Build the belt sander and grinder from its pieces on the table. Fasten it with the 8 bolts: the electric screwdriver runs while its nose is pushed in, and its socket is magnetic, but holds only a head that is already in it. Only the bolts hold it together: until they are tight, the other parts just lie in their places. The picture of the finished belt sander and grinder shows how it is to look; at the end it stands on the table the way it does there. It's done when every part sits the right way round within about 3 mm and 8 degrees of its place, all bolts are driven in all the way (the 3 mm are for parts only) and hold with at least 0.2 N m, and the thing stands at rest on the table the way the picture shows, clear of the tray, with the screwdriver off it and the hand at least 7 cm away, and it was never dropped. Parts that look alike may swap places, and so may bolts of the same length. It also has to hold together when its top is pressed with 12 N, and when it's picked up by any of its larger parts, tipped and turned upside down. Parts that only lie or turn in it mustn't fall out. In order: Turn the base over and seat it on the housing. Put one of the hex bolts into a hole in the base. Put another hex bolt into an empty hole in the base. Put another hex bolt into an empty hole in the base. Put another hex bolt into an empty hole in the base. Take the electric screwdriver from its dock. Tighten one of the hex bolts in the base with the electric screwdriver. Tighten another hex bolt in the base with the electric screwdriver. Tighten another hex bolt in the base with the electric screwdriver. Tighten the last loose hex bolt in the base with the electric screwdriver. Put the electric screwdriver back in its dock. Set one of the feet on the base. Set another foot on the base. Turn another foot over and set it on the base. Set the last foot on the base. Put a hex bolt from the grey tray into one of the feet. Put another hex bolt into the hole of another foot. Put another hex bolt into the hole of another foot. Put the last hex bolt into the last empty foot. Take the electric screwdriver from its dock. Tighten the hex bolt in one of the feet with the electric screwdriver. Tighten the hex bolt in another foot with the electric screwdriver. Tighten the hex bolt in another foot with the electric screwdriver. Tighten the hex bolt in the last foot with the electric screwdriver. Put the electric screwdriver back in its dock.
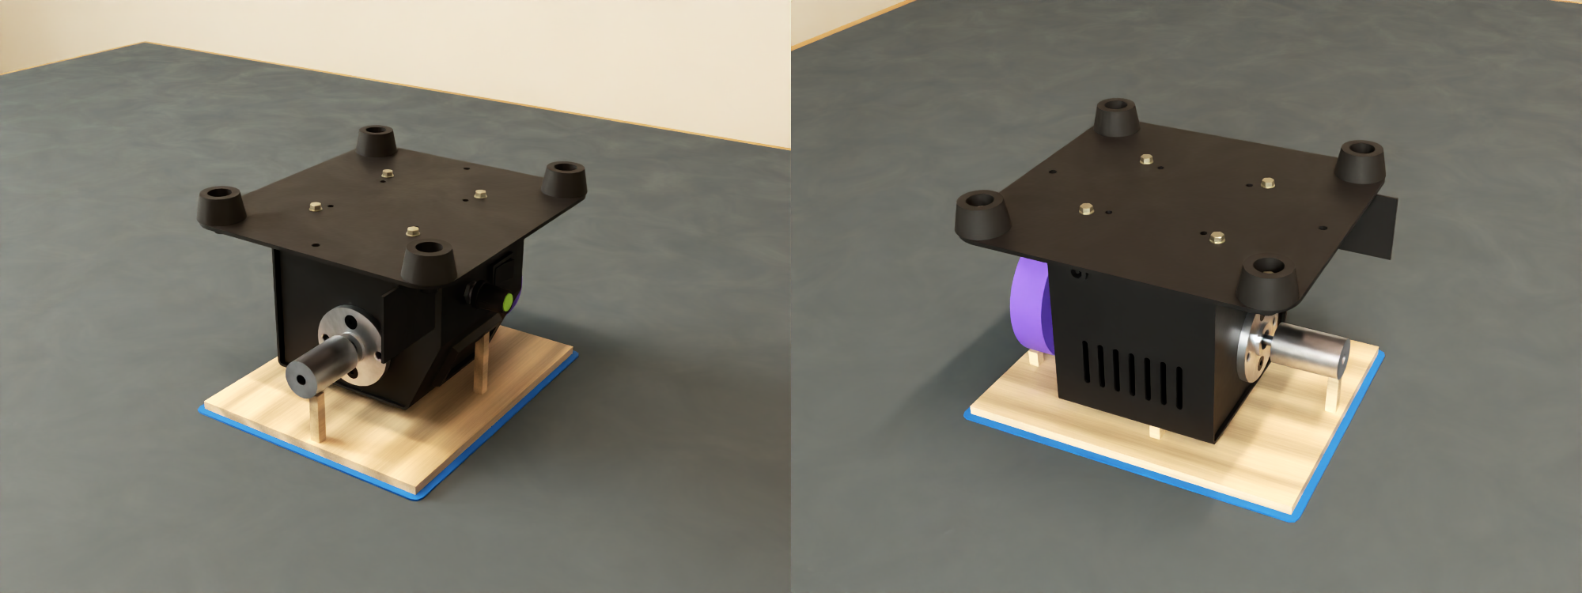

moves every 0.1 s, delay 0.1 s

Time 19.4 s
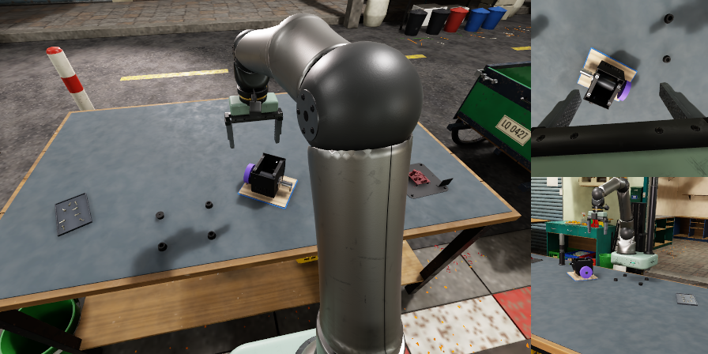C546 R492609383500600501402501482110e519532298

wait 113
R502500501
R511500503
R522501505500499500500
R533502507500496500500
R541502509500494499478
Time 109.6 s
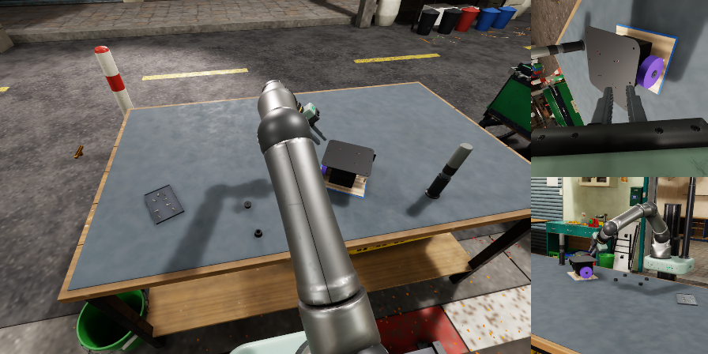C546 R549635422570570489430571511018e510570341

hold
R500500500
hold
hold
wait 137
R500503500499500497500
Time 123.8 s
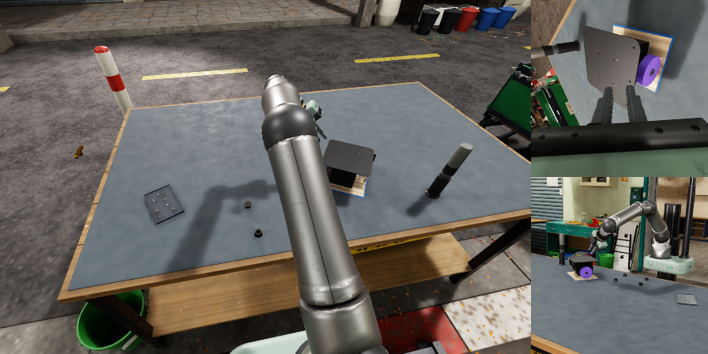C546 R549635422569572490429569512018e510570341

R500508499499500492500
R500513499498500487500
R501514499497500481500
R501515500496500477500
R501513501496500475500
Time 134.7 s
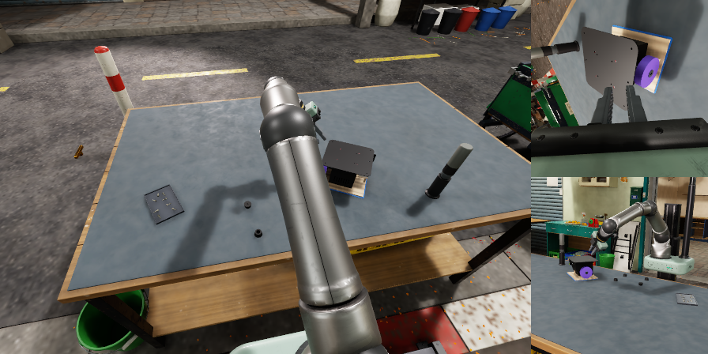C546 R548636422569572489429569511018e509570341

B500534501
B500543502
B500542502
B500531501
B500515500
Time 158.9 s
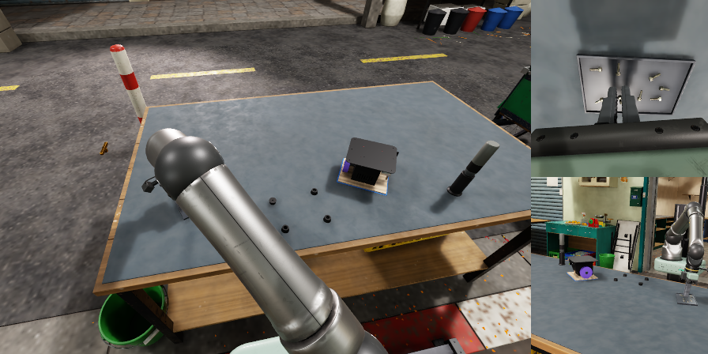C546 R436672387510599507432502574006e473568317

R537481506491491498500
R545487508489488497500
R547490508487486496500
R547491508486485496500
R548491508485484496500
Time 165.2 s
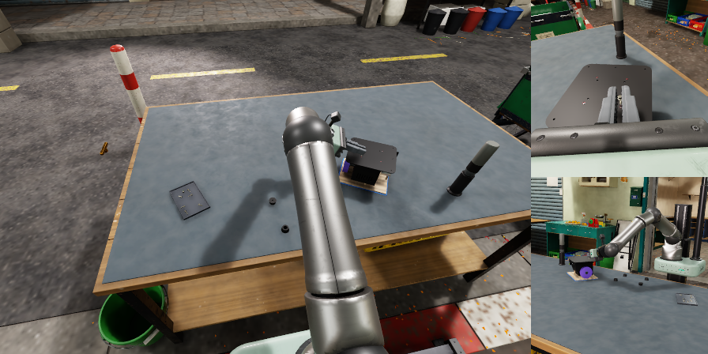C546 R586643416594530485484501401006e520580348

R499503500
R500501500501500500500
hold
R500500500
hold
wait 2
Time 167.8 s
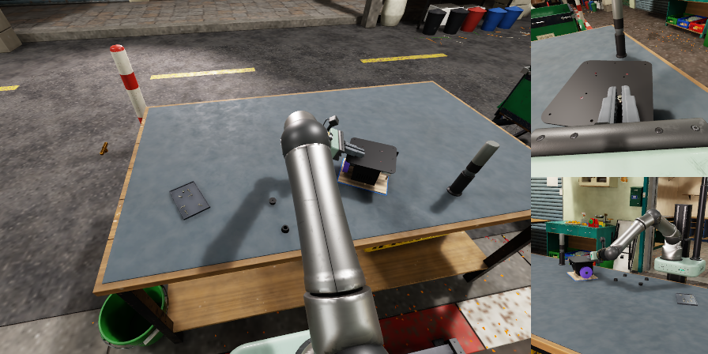C546 R585646416595529485484501401006e520582349

hold
hold
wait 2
Re490503500
hold
R500501500500500500514
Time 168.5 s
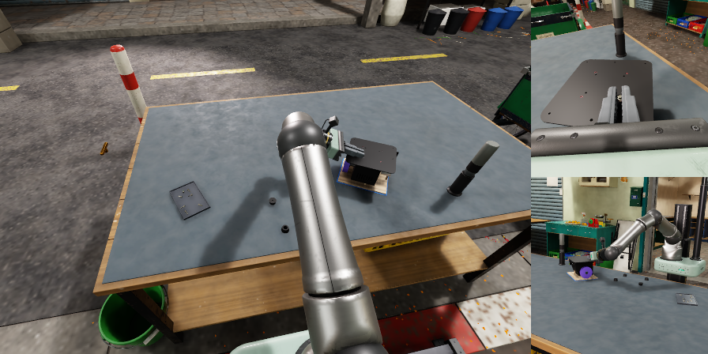C546 R586647416595529485484500401006e517584349

R500501500500500501510
hold
hold
hold
hold
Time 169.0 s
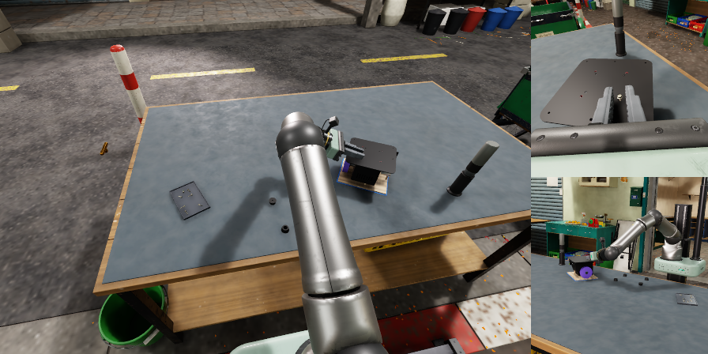C546 R585647416594529485484500401016e517583349

hold
hold
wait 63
R500493500
R500484500
R489482498499499502500
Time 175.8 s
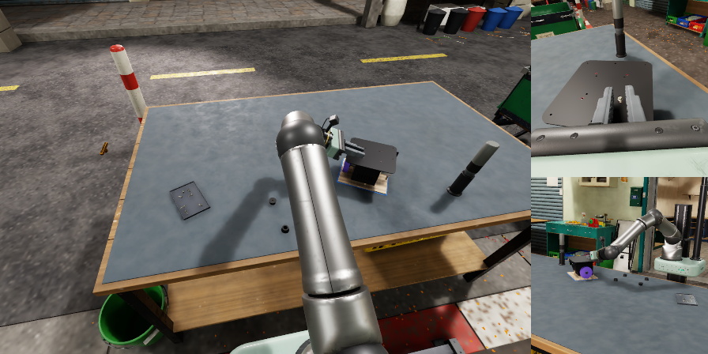C546 R585643416594529485484500401016e518581348

R471486495498498506504
R457495494497497509500
R451504495496497511500
R449509495495496513500
R449509494495495514500
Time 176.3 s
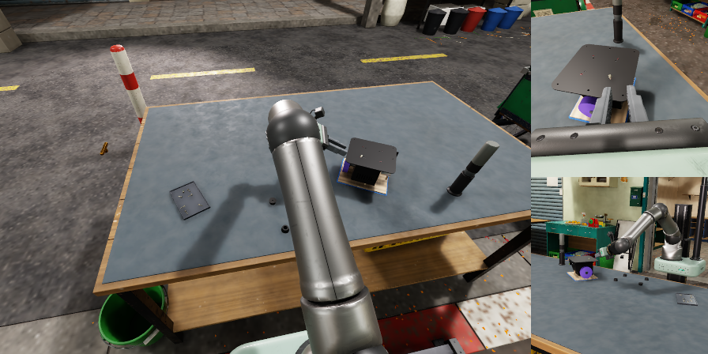C546 R563642414589545488491492401020e512572342

R448510493496494515500
R448512493496494515500
R448512493496494516500
R448513494496493517500
R448511494496493518500
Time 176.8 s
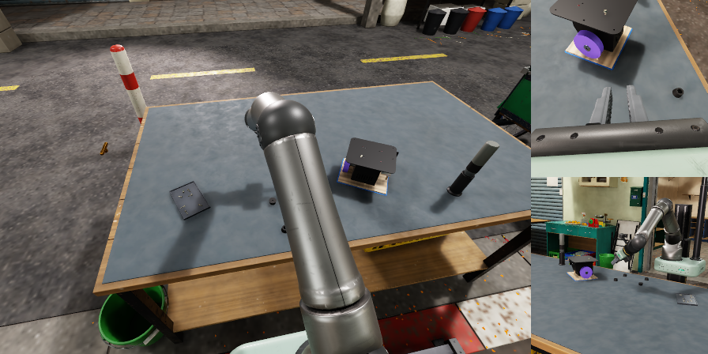C546 R533648410573569494508484402020e508565337

R447512494496493518500
R448512494497493518500
R451512493498493518500
R451511492498493518500
R449510492498494517500
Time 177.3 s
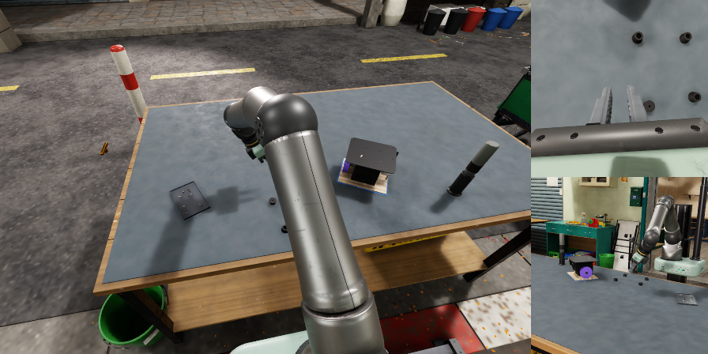C546 R504655406546589498527484405020e508561334

R447509491498494517500
R447507491498495517500
R448506492498496516500
R448507493499496515500
R449508494499497515500
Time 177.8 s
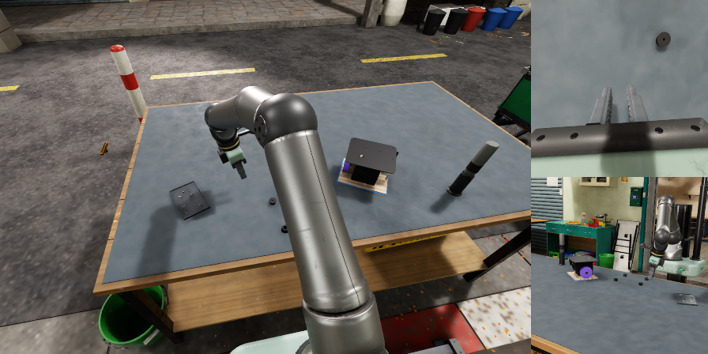C546 R475659401517598498540492409020e507562334

R449509493499497514500
R448509492498498513500
R445506490498499512500
R448508490499499510500
R453511492499499508500
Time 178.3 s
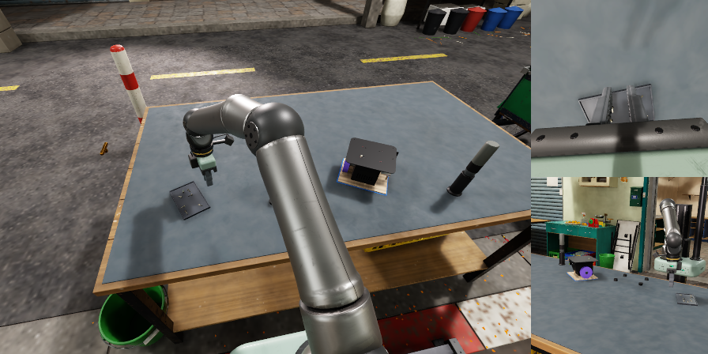C546 R445663397494600496544499410020e502568337

R467514495499499506500
R482515498
R493511500
hold
hold
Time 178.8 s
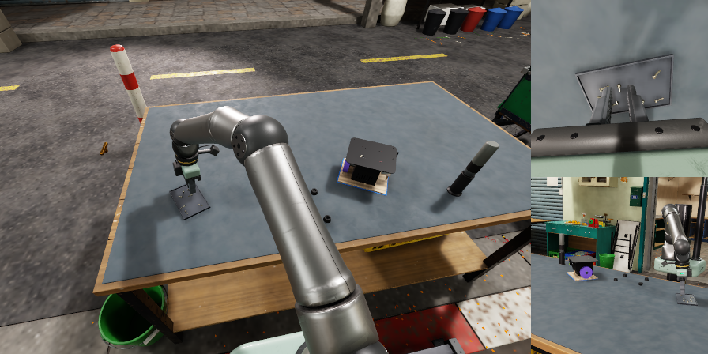C546 R435669395489599495545500411020e498574339

hold
R500500500
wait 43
R500501500
R500503500
R500505500
R501506501500501501500
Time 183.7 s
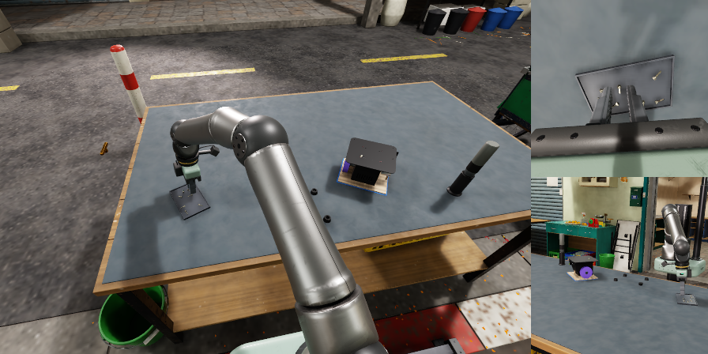C546 R435670395489599495545501411020e498574339

R501506501
R501506500
R500506500500500500491
R500505500
R500505500
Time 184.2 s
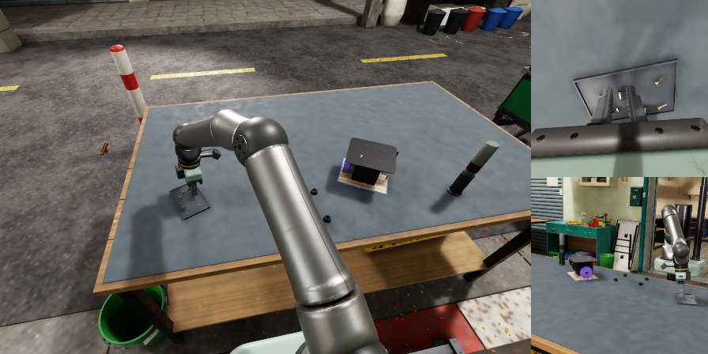C546 R436674396488599495544501410011e498576340

R500505500
R500506500
R500504500
R500503500
R500503500
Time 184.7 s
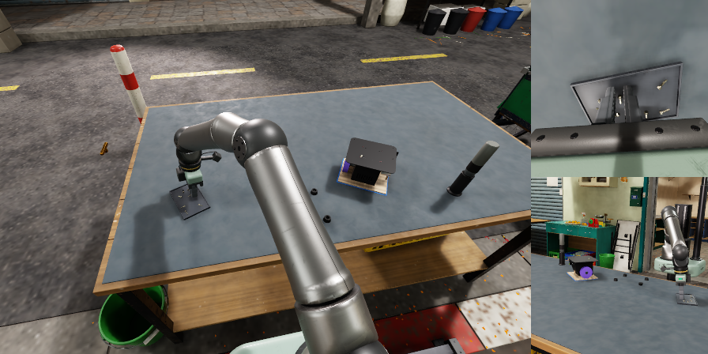C546 R436676396488599495544501410011e498577340

hold
R500502500
R500502500500500500489
hold
hold
hold
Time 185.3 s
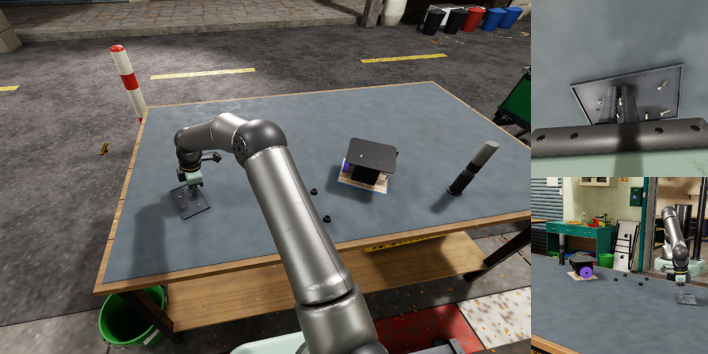C546 R436676396488599495544501410006e497577340

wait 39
R500500500
R501493500500500499500
R504484500
R517480504501501496500
R532482509501502493500
R544485511501503491500
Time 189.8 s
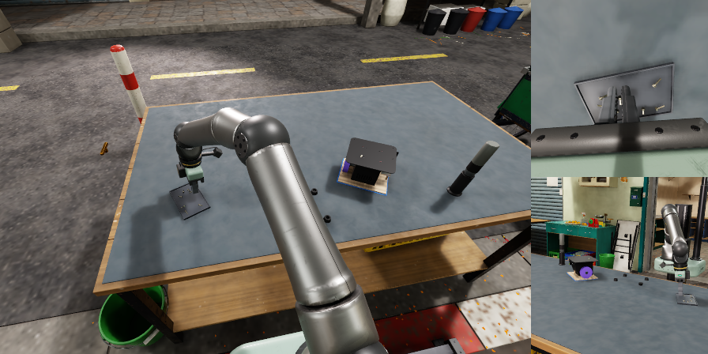C546 R441670397492600496543500410006e500572338

R551488511501504490500
R552491511502505489500
R552492512502505488500
R552491513502505486500
R553490513502505486500
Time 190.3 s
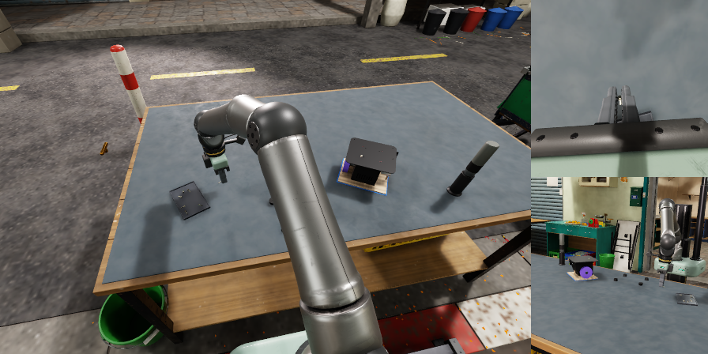C546 R469664403513599499535495406006e506565336

R552490511502505485500
R552491511502505485500
R549490511502505484500
R549489511502506484500
R548489511503506484500
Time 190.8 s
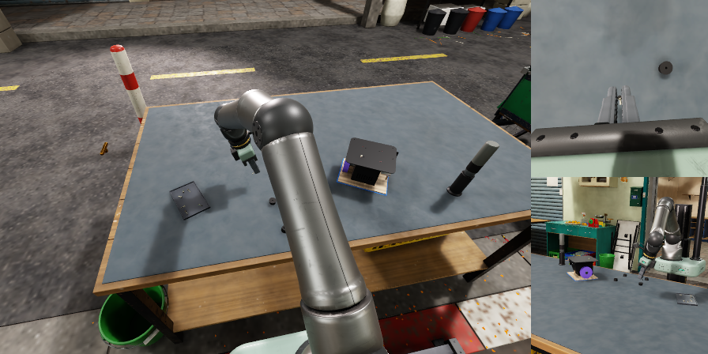C546 R498658410540592500523490403006e507565336

R550490511503506484500
R551490510502506483500
R552489510502506483500
R551488511503506484500
R549489511503506484500
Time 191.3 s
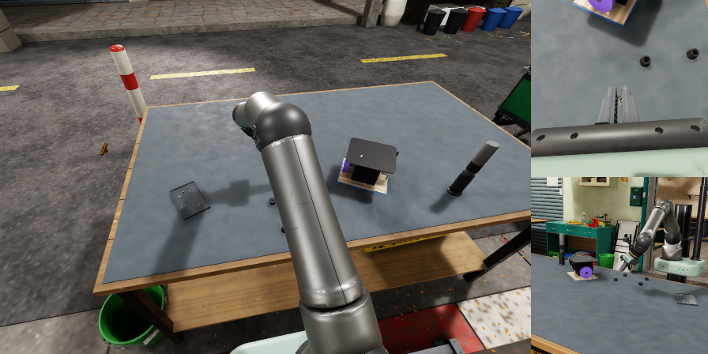C546 R527652416566575498508490401006e507569339

R547489512502505485500
R546489512502505485500
R547489513502505485500
R547489513502505486500
R549488511502504487500
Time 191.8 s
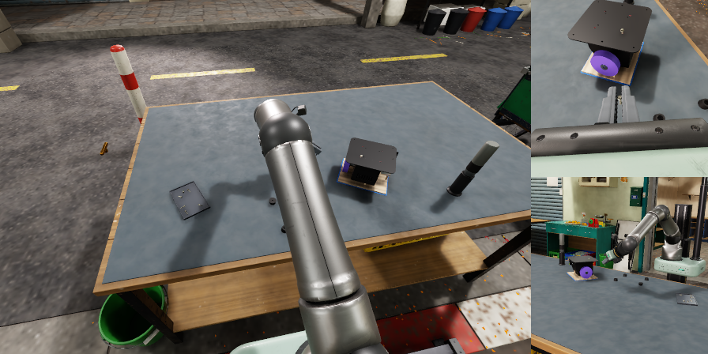C546 R554646422584553492495493400006e511579346

R550487510502504488500
R550490510502504489500
R550493511502503490500
R545495510501503491500
R538498509501502493500
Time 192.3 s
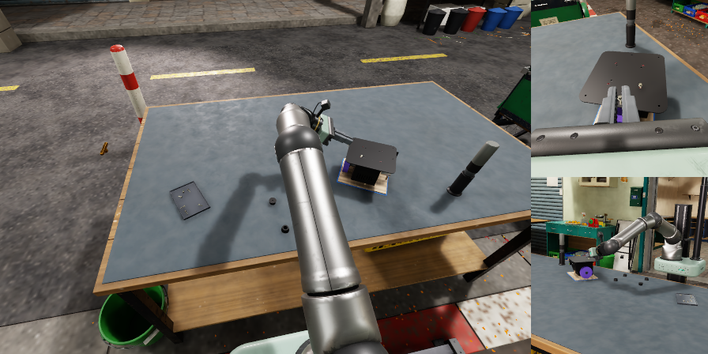C546 R582640428593535486486499401006e521592353

R525505506501501496500
R512511502
R504508501
hold
hold
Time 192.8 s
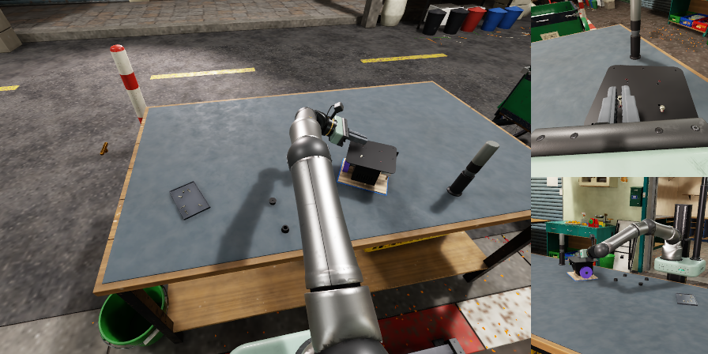C546 R591643430594530485484500401006e524597355

hold
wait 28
R500501500500500499500
R500502500
R500503501499500499500
R501503501
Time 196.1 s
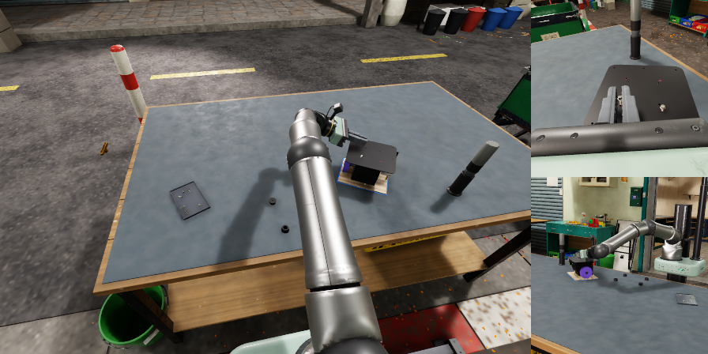C546 R591643431594529485484500401006e524599355

R501502500500500499500
hold
hold
hold
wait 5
R500500500501500498500
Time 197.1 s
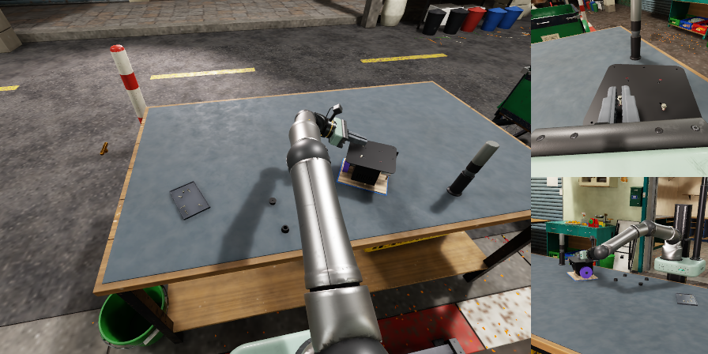C546 R591644431595528485484500401006e524599355

R500501500503500496500
hold
R500502500
hold
R500502500
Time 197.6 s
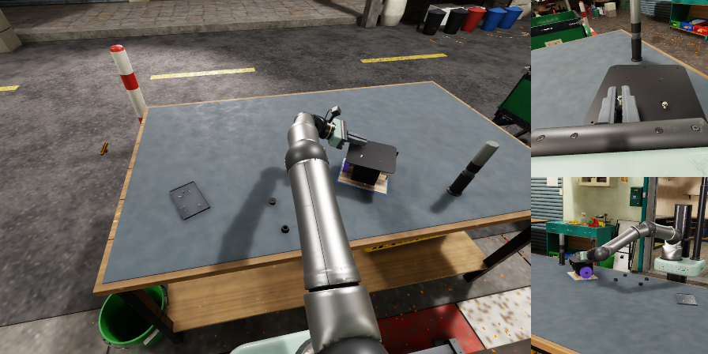C546 R591645431596525486484503401006e523600355

hold
R501502500
R501502500
hold
R500501500
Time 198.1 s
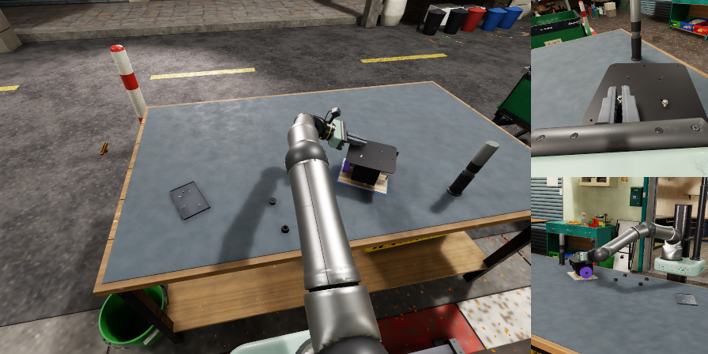C546 R591646431596525486484503401006e523601355

R500501500
R500502500
R500502500
hold
hold
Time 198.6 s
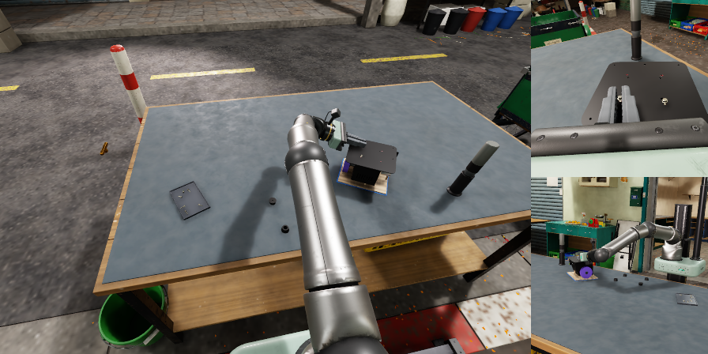C546 R591646431596525486484503401006e523601355

hold
hold
hold
hold
R500501500500500500514
R500501500500500500510
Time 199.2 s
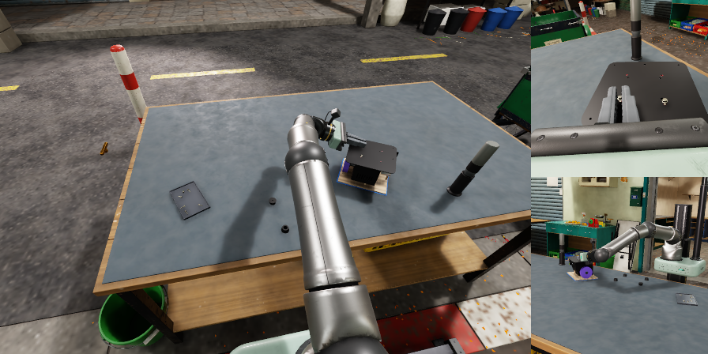C546 R591646431596525486484503401009e523601356

hold
hold
hold
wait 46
R500495500
R500487500
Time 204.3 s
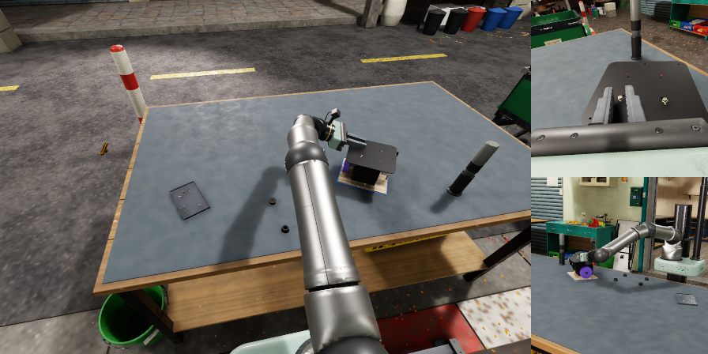C546 R591646431596525486484503401016e523601355

R492482498500500501500
R476485495501500504500e484479493
R461491492502501507504
R453500488502502508500
R451508487503502509500
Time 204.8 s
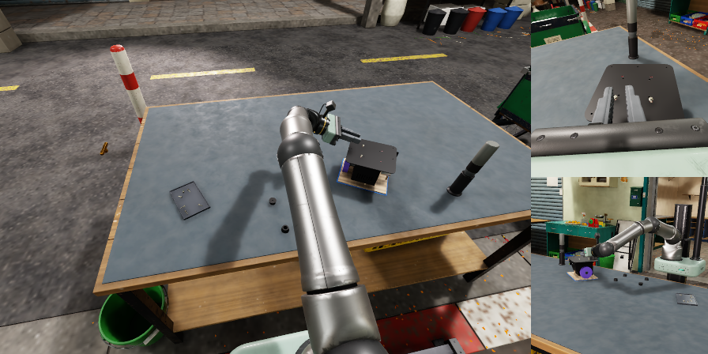C546 R579640428593533486483504401020e515590351

R450510488503502510500
R452510488503502511500
R453510487504502512500
R453510486504502513500
R453511488504502513500
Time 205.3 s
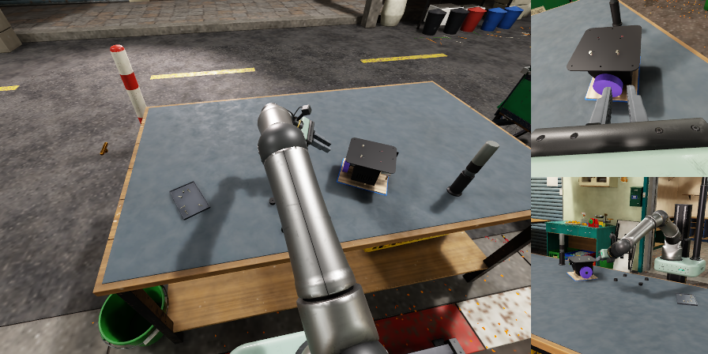C546 R551645421584552486479507402020e506580345

R453511489504503514500
R450510488504503515500
R449509487504502515500
R449510487504502515500
R451510488504503515500
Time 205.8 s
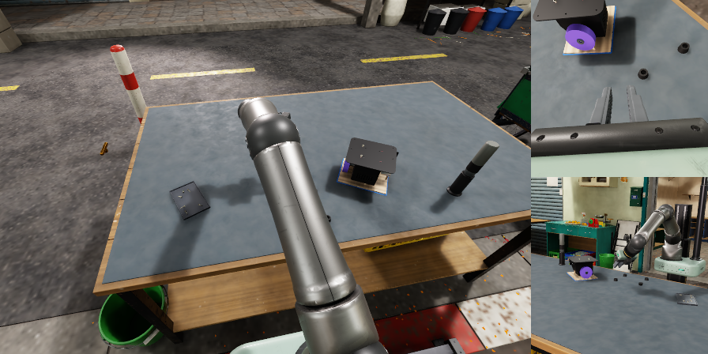C546 R523651414567574488473508404020e502572340

R451509489504503515500
R449508489504502515500
R449507489504502515500
R451506489505503515500
R451506489505503515500
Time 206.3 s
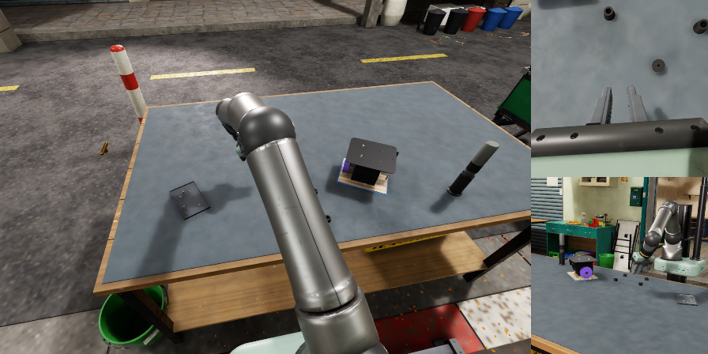C546 R495656407543590492466507406020e500566334

R450507489504502515500
R449507489504502514500
R449506488504502513500
R450506489504502513500
R451507489504502513500
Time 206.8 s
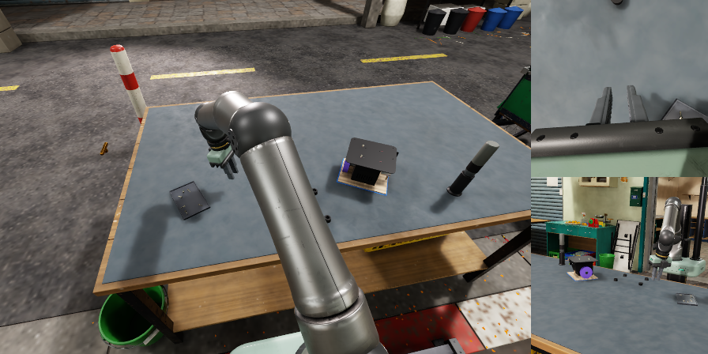C546 R467659401517599499460506408020e497563331

R450506487503502512500
R451505487503502511500
R452507487503501510500
R455509488503501509500
R457511490502501508500
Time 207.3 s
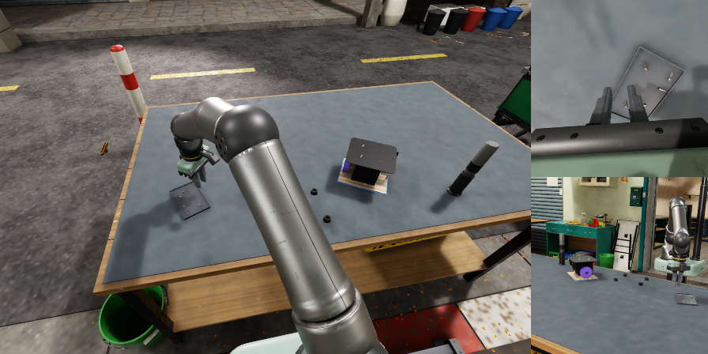C546 R439663394496600504456502410020e491564328

R466512493501501506500
R481514496501500503500
R493511498
R498506499
hold
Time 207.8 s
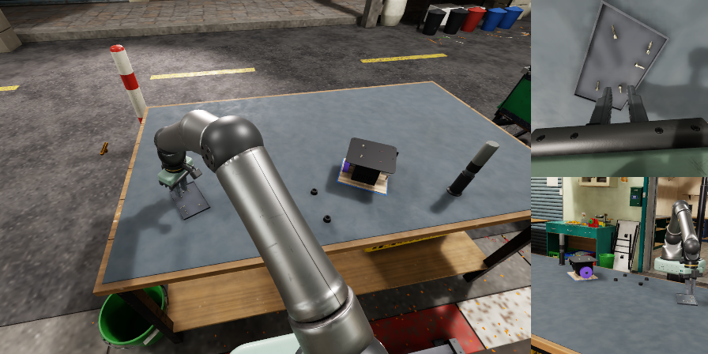C546 R427669391489599506455501410020e486568328

hold
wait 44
R500502500
R500505500500499501500
R500506501
R500505501500499500500
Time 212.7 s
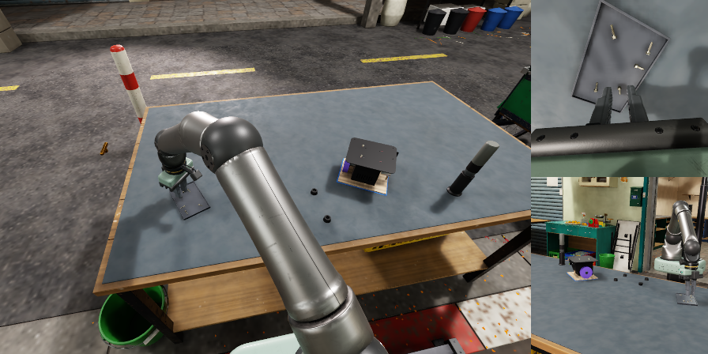C546 R427671391488599506456501410020e487569329

R500505500500499500500
R500506500500499500491
R500506501
R500505501
R500505500
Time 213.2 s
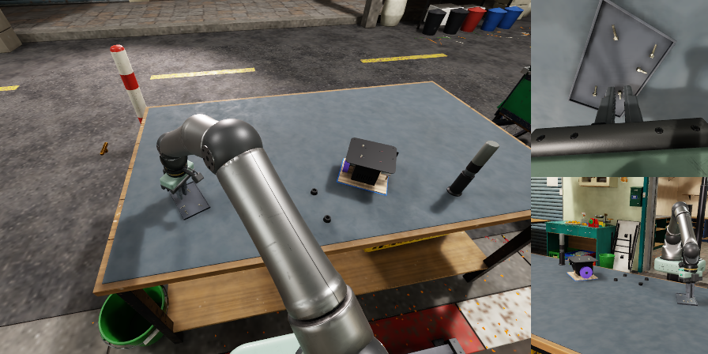C546 R427674391488599506458501409011e486571330

R500506500
R500505500
R500503500
R500502500
R500503500
